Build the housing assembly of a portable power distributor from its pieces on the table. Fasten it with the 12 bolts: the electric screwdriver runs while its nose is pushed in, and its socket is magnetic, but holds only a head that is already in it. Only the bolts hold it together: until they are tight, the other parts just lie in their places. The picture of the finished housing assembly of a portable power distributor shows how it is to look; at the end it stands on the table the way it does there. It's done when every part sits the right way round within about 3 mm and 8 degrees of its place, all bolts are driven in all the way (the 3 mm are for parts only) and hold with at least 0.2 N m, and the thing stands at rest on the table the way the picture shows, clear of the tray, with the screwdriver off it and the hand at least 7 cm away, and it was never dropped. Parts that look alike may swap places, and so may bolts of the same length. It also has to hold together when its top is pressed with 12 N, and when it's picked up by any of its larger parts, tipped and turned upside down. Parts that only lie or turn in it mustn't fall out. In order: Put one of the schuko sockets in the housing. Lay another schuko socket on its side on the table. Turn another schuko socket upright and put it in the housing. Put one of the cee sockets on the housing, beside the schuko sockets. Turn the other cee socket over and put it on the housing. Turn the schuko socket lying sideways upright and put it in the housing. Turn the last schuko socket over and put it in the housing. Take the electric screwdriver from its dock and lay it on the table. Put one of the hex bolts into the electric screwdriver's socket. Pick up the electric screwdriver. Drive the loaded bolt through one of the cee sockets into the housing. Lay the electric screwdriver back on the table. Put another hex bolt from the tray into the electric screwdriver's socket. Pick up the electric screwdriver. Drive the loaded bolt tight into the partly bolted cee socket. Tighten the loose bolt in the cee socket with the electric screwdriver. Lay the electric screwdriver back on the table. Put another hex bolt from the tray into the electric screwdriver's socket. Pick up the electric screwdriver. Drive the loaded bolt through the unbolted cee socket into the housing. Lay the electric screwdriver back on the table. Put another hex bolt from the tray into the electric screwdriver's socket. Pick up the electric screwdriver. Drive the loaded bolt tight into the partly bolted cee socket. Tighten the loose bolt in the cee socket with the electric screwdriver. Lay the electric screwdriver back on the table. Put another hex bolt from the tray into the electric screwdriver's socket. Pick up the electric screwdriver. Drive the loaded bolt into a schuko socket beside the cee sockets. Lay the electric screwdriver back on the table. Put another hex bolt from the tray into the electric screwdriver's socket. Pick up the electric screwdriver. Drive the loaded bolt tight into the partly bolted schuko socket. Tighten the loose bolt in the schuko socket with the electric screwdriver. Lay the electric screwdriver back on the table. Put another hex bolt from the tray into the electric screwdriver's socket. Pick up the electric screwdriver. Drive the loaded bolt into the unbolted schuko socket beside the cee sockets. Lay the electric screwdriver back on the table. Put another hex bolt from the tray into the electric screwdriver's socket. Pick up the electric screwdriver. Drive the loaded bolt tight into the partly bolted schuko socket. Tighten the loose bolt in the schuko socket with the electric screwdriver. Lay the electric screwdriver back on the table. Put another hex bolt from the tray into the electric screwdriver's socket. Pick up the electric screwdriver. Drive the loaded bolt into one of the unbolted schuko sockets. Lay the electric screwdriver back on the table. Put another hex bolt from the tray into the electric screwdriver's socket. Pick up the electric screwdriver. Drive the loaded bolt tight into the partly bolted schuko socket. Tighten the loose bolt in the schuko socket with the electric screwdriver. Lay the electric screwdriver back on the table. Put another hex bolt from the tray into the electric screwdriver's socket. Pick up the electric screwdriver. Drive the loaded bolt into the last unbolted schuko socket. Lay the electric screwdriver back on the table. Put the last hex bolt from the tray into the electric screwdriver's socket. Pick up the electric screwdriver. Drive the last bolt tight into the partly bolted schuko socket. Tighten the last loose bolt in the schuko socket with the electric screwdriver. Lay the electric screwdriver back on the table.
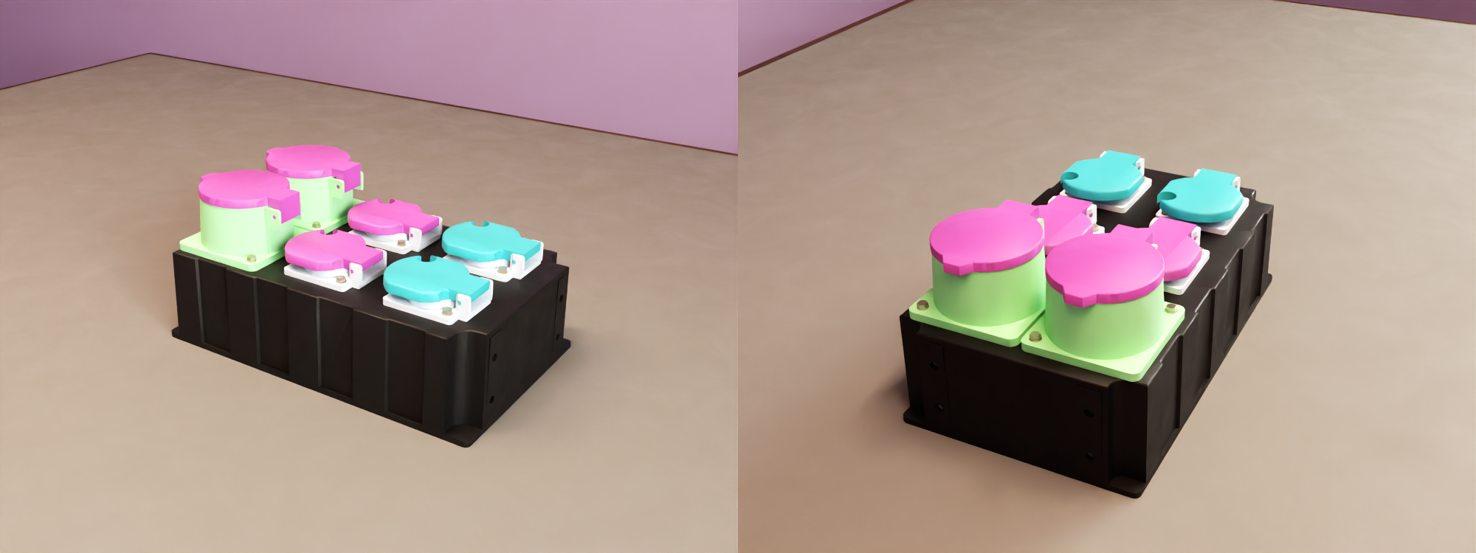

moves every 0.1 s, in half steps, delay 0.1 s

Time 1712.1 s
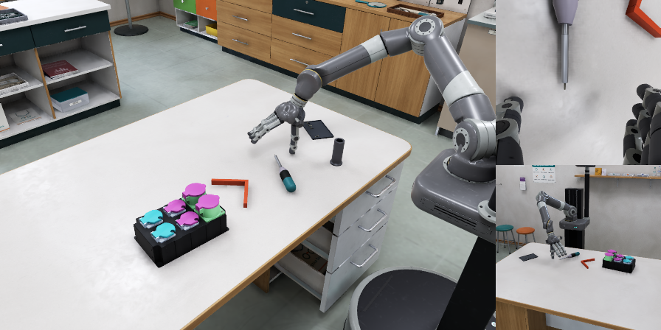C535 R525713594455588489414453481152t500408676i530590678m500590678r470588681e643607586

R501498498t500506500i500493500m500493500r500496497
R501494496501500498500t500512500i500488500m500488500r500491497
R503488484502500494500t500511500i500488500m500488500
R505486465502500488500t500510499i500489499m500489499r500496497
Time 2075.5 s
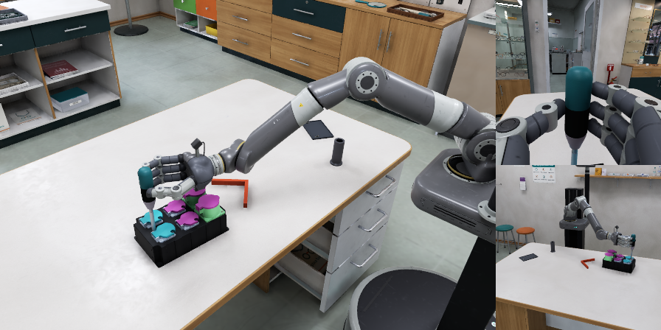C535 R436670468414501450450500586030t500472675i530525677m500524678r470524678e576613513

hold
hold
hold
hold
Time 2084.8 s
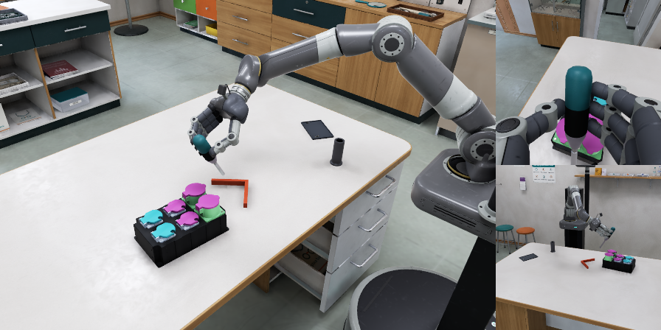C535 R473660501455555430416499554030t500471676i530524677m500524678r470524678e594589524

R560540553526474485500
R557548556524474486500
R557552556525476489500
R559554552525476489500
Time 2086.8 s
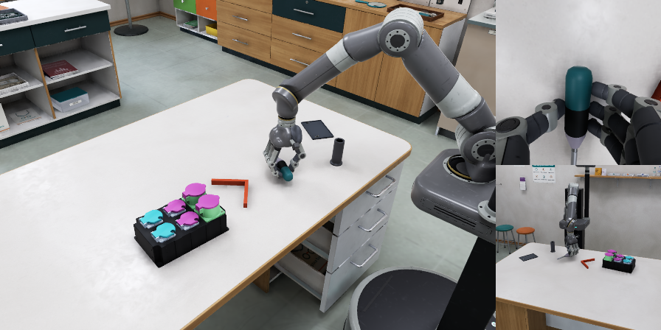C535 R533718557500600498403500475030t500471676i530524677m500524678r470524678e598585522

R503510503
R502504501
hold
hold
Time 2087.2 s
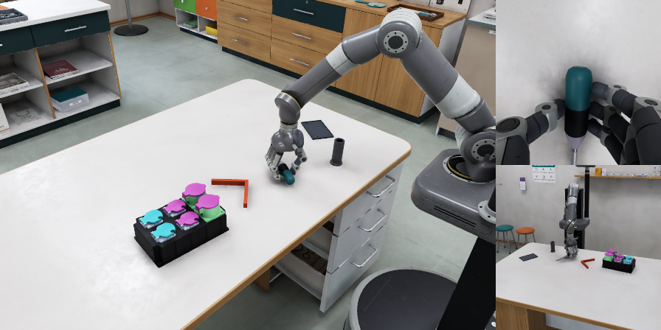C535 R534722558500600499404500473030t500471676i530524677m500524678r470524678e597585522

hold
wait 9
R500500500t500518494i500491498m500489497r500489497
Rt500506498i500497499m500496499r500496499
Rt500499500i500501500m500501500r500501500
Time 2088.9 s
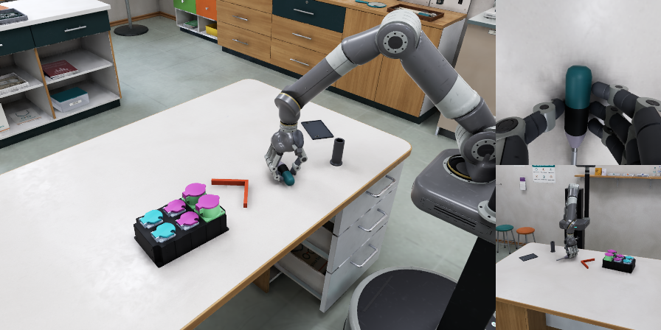C535 R534722558500600499404500473036t500468676i530527678m500527678r470527678e597586522

Rt500492500
Rt500495500i500507500
hold
R500496500
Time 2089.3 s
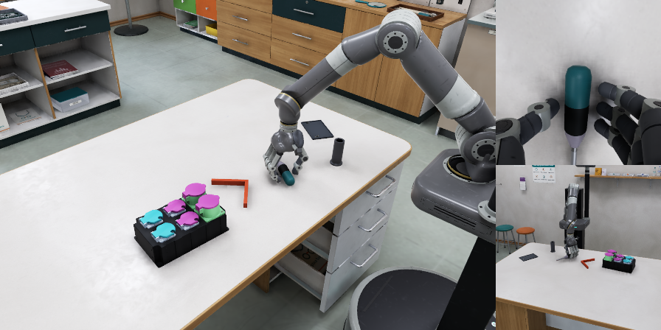C535 R534722558500600499404500473053t500460676i530537678m500537678r470537678e597586522

R498472499
R498448499
R498436499
R499440502
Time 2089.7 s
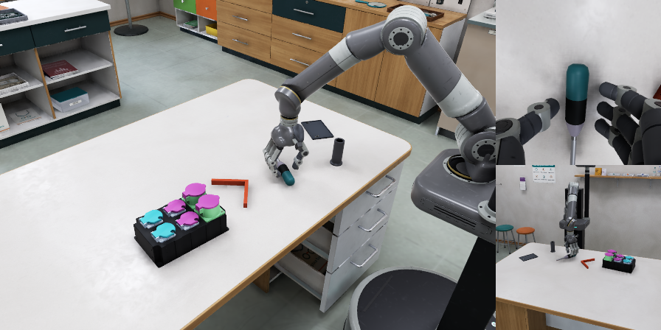C535 R534714558500600500404500473054t500461676i530537678m500537678r470537678e600583521

R497464503
R499488502
hold
hold
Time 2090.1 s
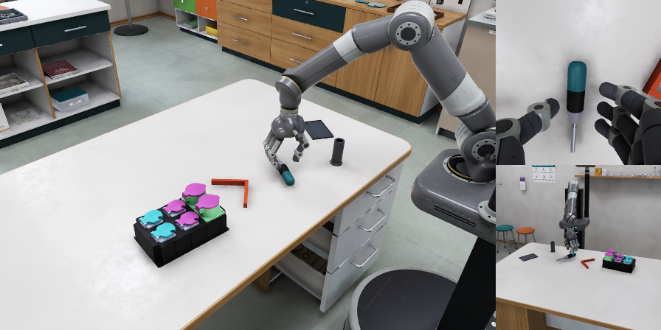C535 R534708558500600499404500473054t500461676i530537678m500537678r470537678e603580520

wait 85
Rt500499500i500501500r500501500
Rt500492503i500514503m500508502r500513502
Rt500475505i500536504m500525504r500536502
Rt500458502i500565491m500539502r500559495
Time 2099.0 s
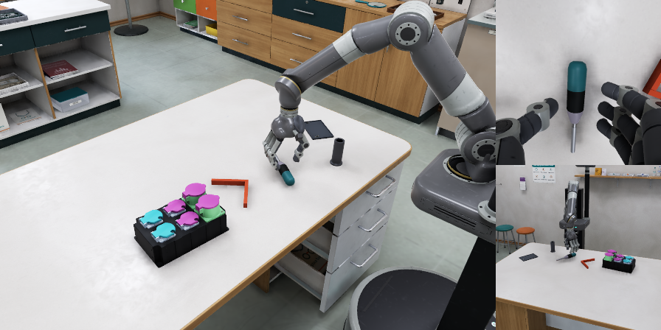C535 R534708558500600499404500473062t500456677i530545680m500542680r470545680e603580520

Rt500456497i500563483m500539498r500568481
Rt500471496i500543481m500530495r500544483
Rt500485497i500521487
Rt500492498i500513490r500512490
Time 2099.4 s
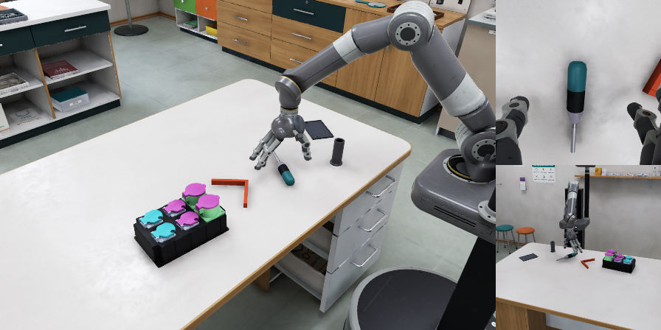C535 R534708558500600499404500473150t500413678i530613666m500586679r470614666e603580520

Ri500508494m500502500r500510492
Ri500506495
hold
hold
hold
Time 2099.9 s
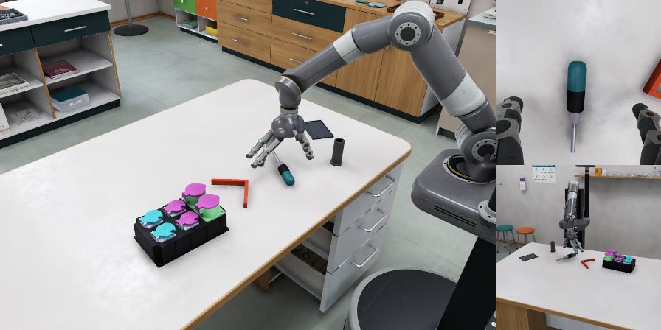C535 R534708558500600499404500473152t500407676i530624657m500591678r470625657e603580520

R503500505500502500500t500508500m500492500
R506500515500506500500t500512500m500488500
R510502529500514500500m500489499
R514504548500522503500t500509499m500490499e497504510
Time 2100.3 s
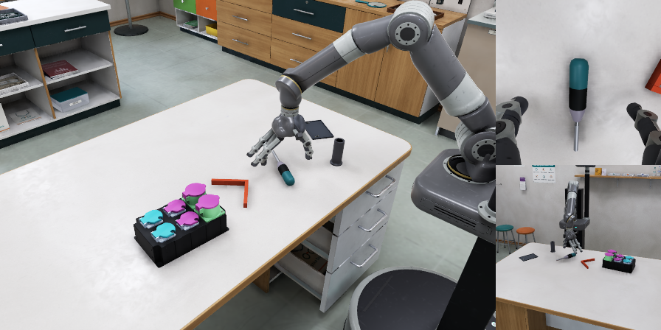C535 R535708561500600500403500477141t500417677i530625657m500580679r470625657e603580521

R520506569500530503500t500507499m500489499
R526504587500536503500t500507499m500488500
R527506596500540503500t500507499m500487500
R528508594500542503500t500507500m500487501
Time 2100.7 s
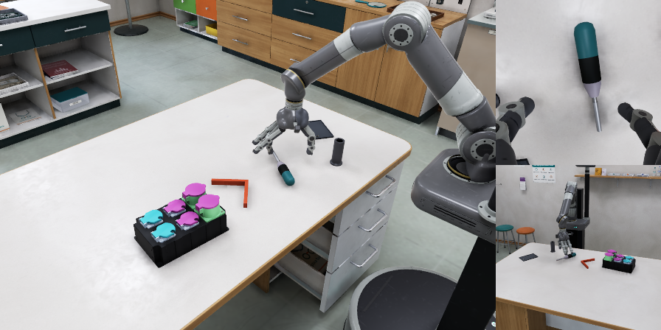C535 R539709577498600500400498501118t500425676i530625657m500567678r470625657e602581525

R528510594502542504500t500508500m500487500
R528512594502542504500t500508500m500488500
R530512595502544504500t500509500m500488498
R531510594502544504500t500510500m500488491
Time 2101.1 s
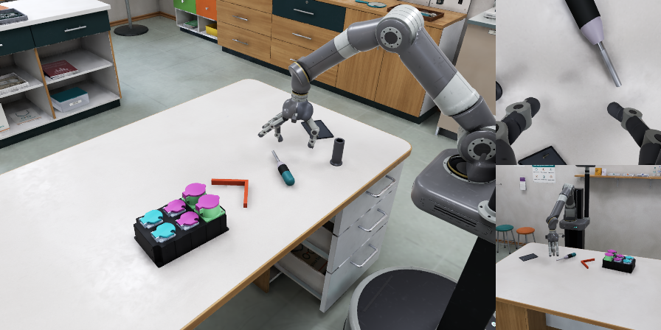C535 R546712600496600501407496538091t500435676i530625657m500549678r470625657e601587536

R534504594502542504500t500510500m500488486
R537502593502542504500t500510500m500488485e496524533
R535502595505542504500t500510500m500489491
R534504599505542504500t500510498m500489496
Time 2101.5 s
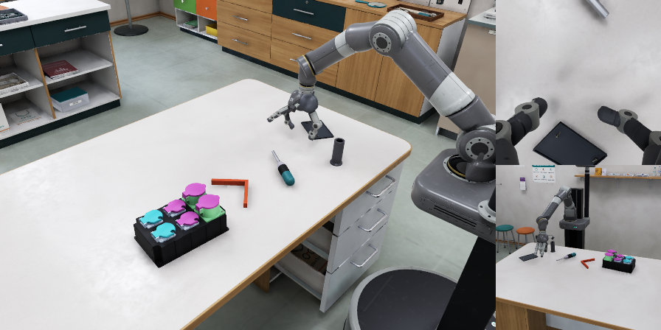C535 R554713621494600505425493565064t500446676i530625657m500533661r470625657e600593544

R536506603503542503500t500512491m500491499
R536508603503542503500t500512486m500487499
R531510597504542501500t500511484m500493499
R528514588504540501500t500511489m500495499
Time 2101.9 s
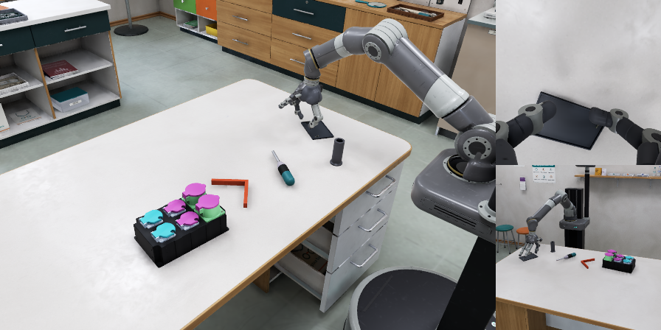C535 R560714641495600507447491584039t500460666i530625657m500521660r470625657e599601553

R525518576506534502500t500508495m500496500
R520522561505526504500t500507499
R512522542503518503500t500505500
R506526524502510501500t500506501
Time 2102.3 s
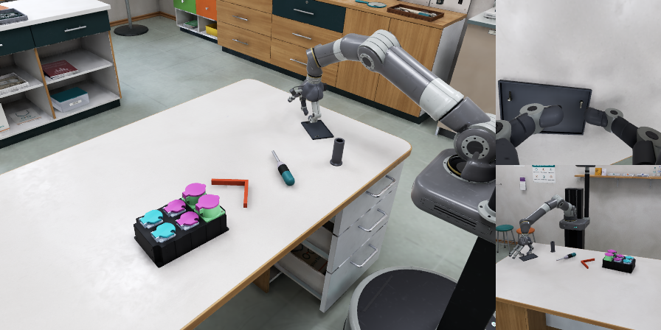C535 R565718657496599511468489594024t500470657i530625657m500517660r470625657e599611563

R501524511t500506500
R500516503t500506500
R500508500t500506500
Rt500505500
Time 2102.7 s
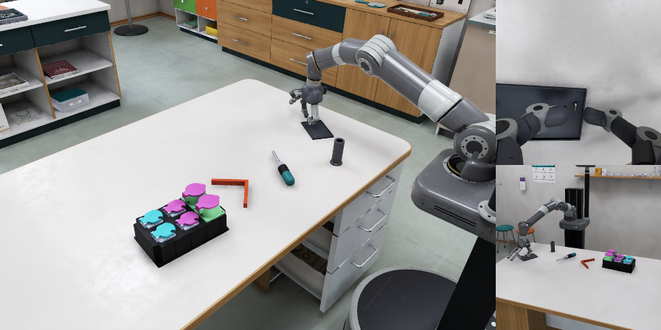C535 R566723659496599511471489595017t500476658i530625657m500516660r470625657e599616566

R500500500t500505500
Rt500501499i500499502m500496499r500499501
Rt500504497i500495505m500492496r500495504
Rt500501500i500499500m500501500r500499500
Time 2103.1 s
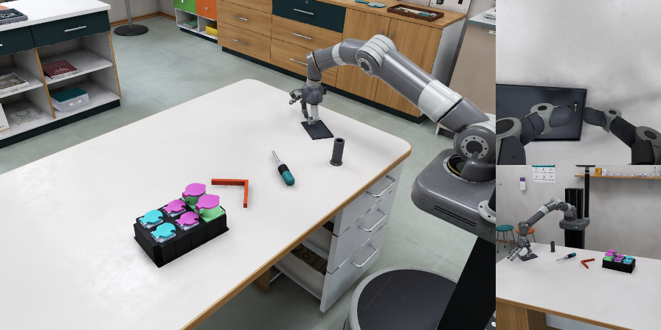C535 R566723659496599511471488595011t500480658i530625657m500514660r470624657e599616566

Rr500501499
Rt500500501i500503497
Ri500503497m500502501
Ri500503497
Ri500503497
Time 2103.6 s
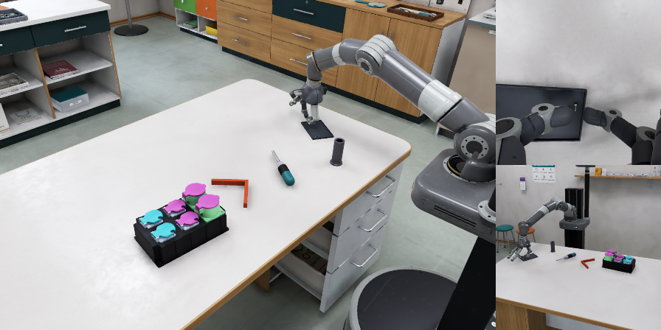C535 R566723659496599511471488595011t500481658i530619662m500516660r470625657e599616566

Ri500503497
Ri500503497
Ri500503497
Ri500503497
hold
Ri500505496
Ri500506495
Ri500505496
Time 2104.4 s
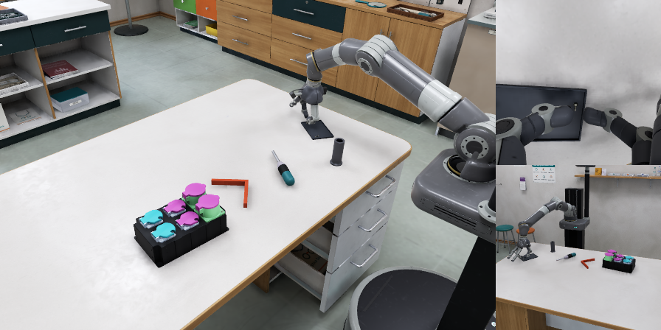C535 R566723659496599511471488595011t500481658i530617664m500516660r470625657e599616566

Ri500505496
Ri500505496
Ri500505496
hold
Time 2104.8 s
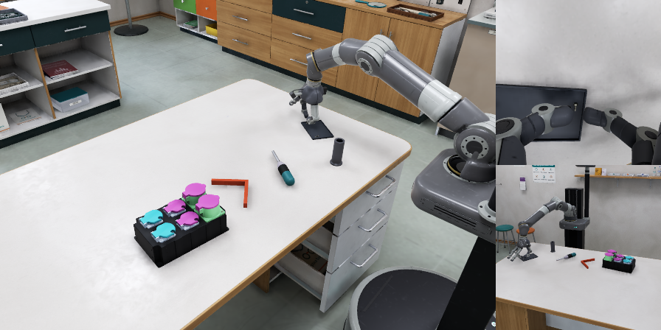C535 R566723659496599511471488595011t500481658i530623659m500516660r470625657e599616566

R501504498500502500500
R501512498i500502498
R498518499
R497520500
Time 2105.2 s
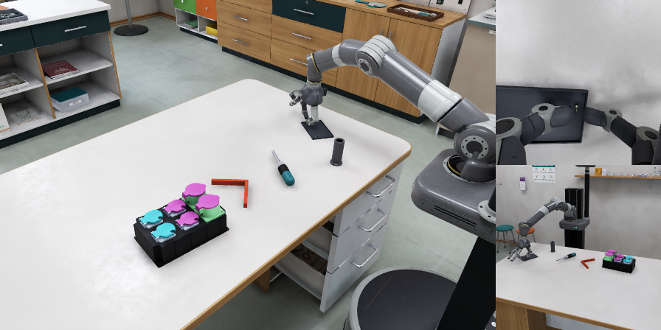C535 R566725659496599511472488595011t500481658i530623659m500516660r470625657e599617566

R499516502
R502512501
hold
hold
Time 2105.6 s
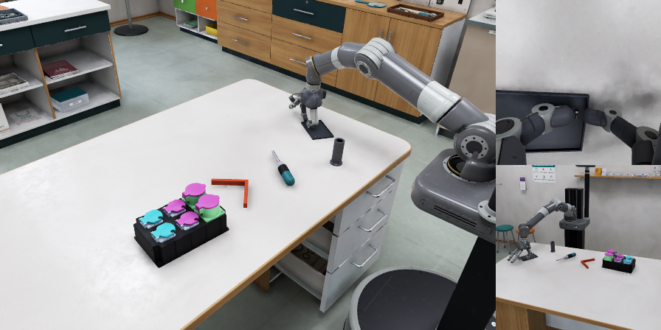C535 R566728659496599511472488595011t500482658i530623659m500516660r470625657e599619566

R502502501501500498500
hold
R500502500
Rt500500501m500501501
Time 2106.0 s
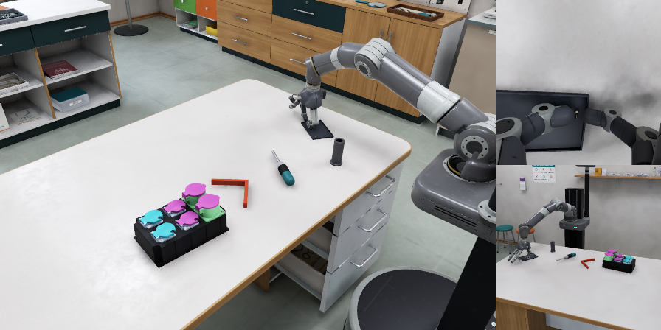C535 R566728659497599512472488595011t500482657i530623659m500516660r470625657e599619566

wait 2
Rt500503501i500502498m500497501
Rt500505500m500496500
Rm500495500
Rt500504500m500495500
Rt500504500m500496500
